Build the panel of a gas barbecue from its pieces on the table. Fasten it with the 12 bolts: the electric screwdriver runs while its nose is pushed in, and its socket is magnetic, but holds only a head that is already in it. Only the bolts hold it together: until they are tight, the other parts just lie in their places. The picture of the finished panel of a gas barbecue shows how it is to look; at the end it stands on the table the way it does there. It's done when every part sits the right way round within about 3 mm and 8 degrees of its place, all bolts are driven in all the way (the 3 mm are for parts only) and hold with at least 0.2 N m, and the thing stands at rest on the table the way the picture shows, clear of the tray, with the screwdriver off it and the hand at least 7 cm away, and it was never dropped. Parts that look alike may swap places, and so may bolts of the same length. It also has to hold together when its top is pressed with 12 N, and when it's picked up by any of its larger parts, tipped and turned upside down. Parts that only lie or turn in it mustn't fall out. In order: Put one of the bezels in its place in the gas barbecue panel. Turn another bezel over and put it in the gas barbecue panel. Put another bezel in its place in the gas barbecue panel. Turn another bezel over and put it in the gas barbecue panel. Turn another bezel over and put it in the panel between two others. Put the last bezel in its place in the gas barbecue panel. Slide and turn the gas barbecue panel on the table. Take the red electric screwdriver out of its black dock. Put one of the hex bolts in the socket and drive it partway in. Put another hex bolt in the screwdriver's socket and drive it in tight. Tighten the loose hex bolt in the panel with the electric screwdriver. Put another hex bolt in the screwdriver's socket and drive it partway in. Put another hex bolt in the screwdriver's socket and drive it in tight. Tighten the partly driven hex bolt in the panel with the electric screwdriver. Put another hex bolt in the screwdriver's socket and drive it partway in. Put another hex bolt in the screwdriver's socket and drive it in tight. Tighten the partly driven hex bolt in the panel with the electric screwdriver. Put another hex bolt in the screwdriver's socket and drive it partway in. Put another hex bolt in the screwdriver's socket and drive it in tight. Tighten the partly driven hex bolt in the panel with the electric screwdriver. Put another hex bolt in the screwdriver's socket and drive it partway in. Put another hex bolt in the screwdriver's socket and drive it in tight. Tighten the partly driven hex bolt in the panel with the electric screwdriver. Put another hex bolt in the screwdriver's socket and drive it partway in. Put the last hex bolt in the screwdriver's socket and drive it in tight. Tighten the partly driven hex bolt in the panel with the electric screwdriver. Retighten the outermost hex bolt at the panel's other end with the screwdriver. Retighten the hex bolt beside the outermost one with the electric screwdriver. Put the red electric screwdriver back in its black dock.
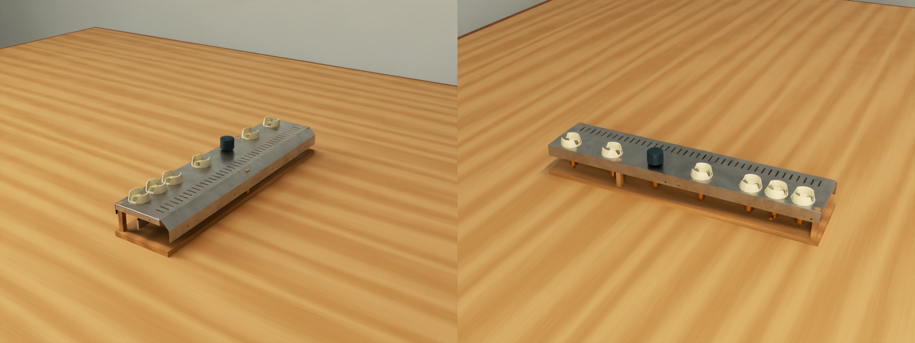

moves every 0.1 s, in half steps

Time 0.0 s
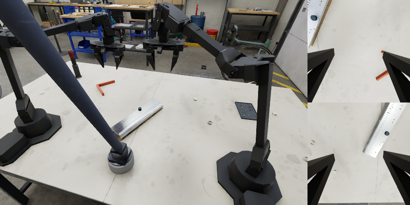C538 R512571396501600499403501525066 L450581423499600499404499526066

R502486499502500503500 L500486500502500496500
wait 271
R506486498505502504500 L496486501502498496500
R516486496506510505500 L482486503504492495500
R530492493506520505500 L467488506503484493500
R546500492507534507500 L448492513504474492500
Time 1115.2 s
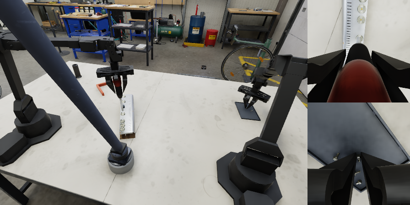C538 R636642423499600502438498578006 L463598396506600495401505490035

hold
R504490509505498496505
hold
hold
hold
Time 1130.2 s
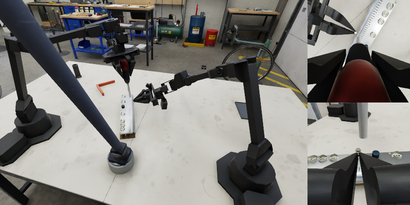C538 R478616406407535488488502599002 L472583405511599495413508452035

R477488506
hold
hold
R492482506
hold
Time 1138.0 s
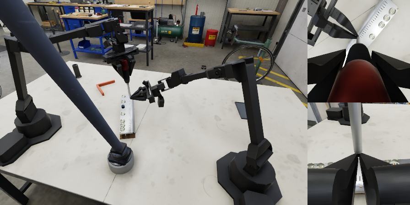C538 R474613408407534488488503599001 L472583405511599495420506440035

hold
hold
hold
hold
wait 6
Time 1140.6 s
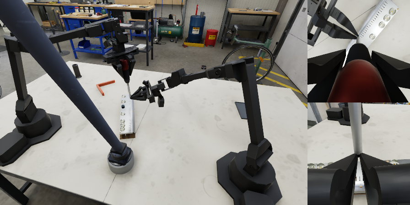C538 R474612408407534488488502599007 L472583405511599495420506440035

hold
R497460502506500505500
hold
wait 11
R497474502504500505500 L500472497
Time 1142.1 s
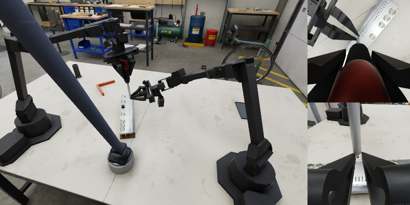C538 R474612408407534489489502599008 L472583405511599495420506440035

R497488502502500503500 L500470497
R498496504501502502500 L502472499
R498500504 L502474499501500494500
R496504505502502499500 L500476500501502494500
R491504504502500496500 L498474504502504496500
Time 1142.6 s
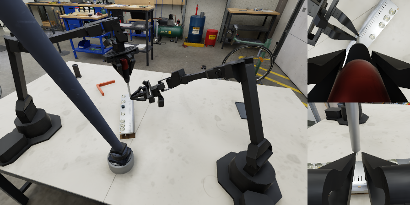C538 R474613408407534489489502599008 L472582405512599495420506440035

R486510505504500485500 L491476511504510495500
R479516505506498474500 L481476521505520494500
R473522510509498464500 L469490539508532494500
R469532512511498457500 L460502554508542494500
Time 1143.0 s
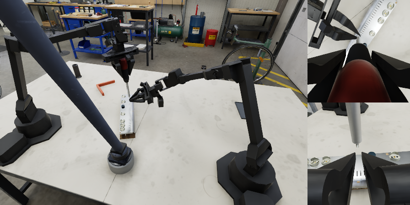C538 R473617409410543489490504599008 L471583406510599495416506446035

R470536517513498456500 L455512564511548495500
R473538517514496461500 L455524567509552496500
R479536515511496470500 L458530562509548496500
R485530513510498480500 L464528553506542495500
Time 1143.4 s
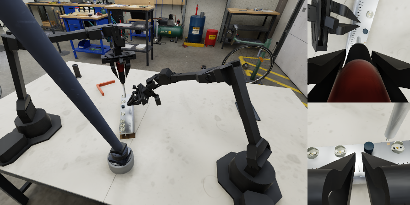C538 R469626410425565490490504599008 L464592417506600496403505477035

R489522513 L474518539508530494500
R491512509 L481510526507520493500
R493502507 L491500514
R492496506 L495490506
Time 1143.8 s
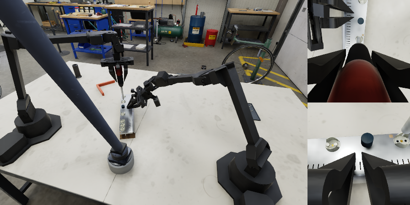C538 R468631411429570491490502599008 L460599422505600496400504491035

L498482504
L498474504504500492500
L500470503
hold
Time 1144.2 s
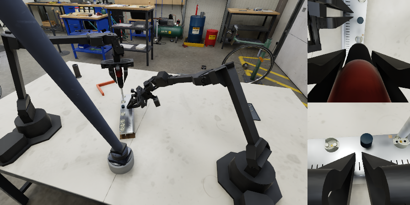C538 R468631411428569491490502599008 L460601423505600496400505491035

hold
hold
hold
hold
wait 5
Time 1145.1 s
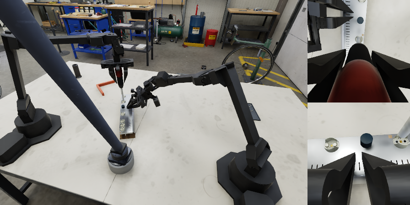C538 R468631411428569491490502599008 L460601423505600496400505491035

hold
hold
hold
hold
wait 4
